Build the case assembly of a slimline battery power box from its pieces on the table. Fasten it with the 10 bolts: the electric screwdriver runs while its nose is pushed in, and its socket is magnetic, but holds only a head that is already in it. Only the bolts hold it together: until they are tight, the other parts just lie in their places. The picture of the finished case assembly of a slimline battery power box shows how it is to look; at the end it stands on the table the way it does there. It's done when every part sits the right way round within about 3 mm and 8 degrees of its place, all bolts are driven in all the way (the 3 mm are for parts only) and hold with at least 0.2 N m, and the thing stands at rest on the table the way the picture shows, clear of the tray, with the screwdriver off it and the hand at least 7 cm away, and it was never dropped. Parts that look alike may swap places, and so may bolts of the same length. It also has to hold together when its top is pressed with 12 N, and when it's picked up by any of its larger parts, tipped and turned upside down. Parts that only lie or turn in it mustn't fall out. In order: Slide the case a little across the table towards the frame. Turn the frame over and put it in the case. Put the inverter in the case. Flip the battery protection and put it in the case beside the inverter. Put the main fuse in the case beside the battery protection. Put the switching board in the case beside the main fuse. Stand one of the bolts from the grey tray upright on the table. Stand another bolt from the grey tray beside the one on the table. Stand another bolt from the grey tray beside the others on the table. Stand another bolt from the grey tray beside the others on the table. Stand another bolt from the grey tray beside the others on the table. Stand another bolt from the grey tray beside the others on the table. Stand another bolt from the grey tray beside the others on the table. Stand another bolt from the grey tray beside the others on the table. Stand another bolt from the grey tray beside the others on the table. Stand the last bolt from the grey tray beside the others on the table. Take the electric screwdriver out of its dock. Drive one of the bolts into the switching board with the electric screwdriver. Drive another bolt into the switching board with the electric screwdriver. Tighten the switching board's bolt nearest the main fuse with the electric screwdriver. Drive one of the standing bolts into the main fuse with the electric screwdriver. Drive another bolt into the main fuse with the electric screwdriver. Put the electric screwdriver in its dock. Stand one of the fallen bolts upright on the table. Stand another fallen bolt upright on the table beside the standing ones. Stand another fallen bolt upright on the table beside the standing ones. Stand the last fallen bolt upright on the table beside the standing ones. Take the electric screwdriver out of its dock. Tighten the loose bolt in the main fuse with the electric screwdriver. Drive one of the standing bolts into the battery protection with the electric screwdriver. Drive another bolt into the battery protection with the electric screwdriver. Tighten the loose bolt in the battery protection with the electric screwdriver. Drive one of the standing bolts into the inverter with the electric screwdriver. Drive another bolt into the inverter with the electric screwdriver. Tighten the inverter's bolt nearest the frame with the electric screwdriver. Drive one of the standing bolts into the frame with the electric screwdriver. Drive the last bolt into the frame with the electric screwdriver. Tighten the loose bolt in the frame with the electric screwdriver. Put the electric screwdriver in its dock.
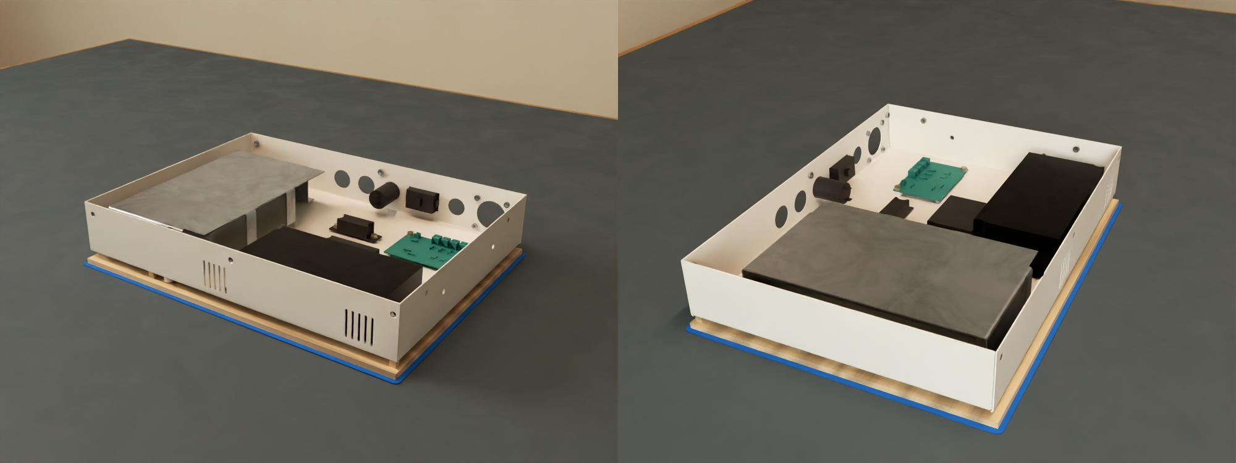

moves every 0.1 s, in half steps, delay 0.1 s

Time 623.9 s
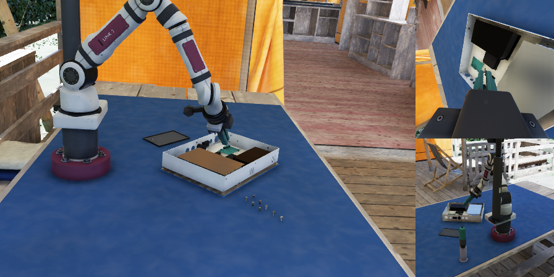C521 R524616557529573562471569433006

R529504447526546520500
R528504445526546520500
R527504443528544519500
R525506444528544519500
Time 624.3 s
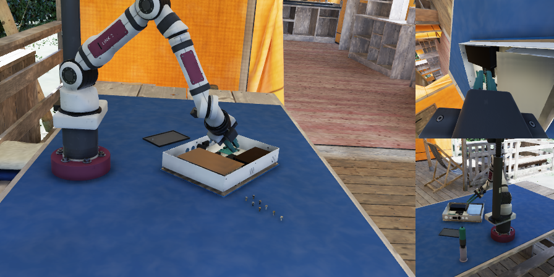C521 R530617545540566564441572463006

R522506443528542519500
R523504441531542520500
R522504439533542519500
R519508438533542519500
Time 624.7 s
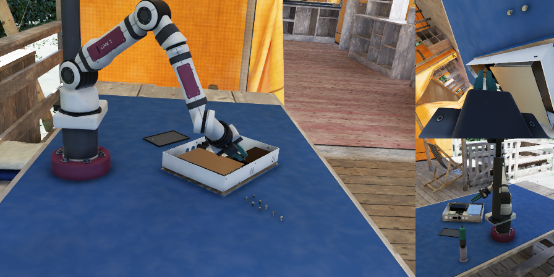C521 R535618533551558563424565501006

R519510438534540518500
R520510435536540517500
R519512433536540517500
R518516432536538517500
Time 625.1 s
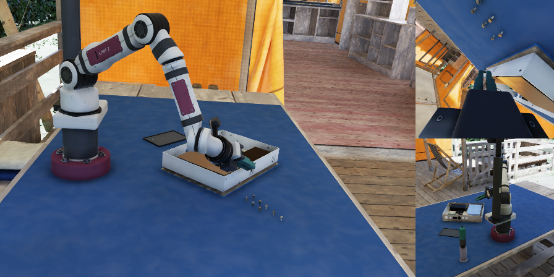C521 R540620519562550560422547541006

R518520427538536516500
R520524422540536515500
R523530418541536514500
R524536420540536513500
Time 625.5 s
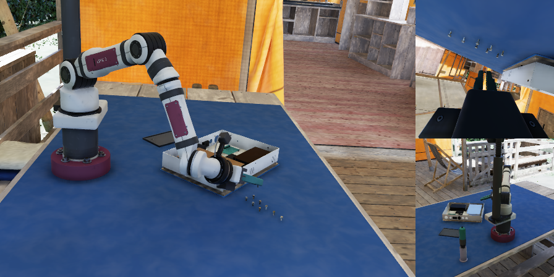C521 R544624503572542556433520571006

R523542436530528509500
R520544456517518507500
R512536476508510503500
R505524493
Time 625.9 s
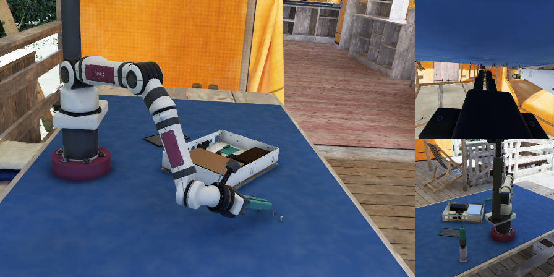C521 R549632489579535551447496585006

hold
R500504500
hold
hold
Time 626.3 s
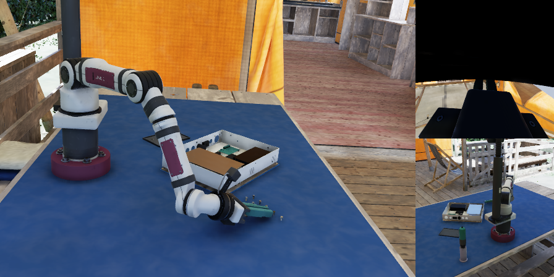C521 R550635488580534550449495586006

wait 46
R499502503
hold
hold
hold
hold
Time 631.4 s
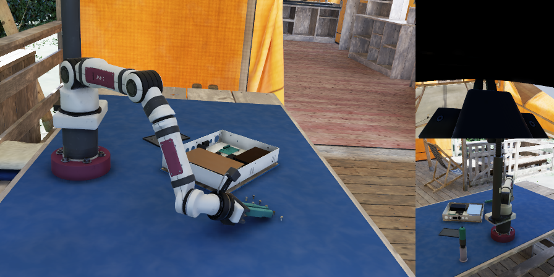C521 R550635488580535549449495586006

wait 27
R501502502500498500505
hold
hold
hold
R498500501
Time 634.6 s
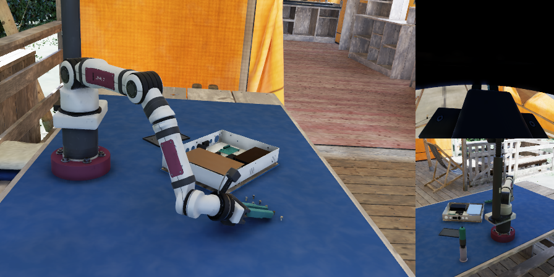C521 R550635488580535550448495586011

R494498497
R490494494
R486492491
R485488492498500501500
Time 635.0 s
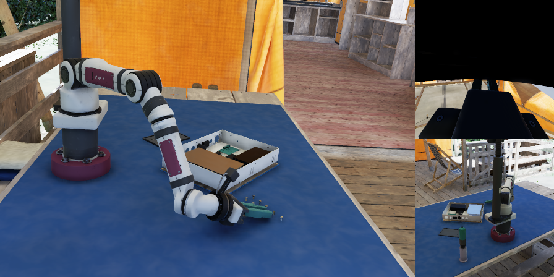C521 R548634488580535550449495586011

R486472503493496499500
R492456520487490498503
R500448547477478494500
R503444571466470491500
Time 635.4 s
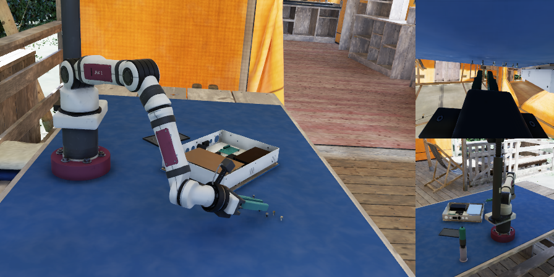C521 R546629489578537550446500584011

R501452583462464488496
R498464587461462486500
R494472584462460484500
R492478583463460485500
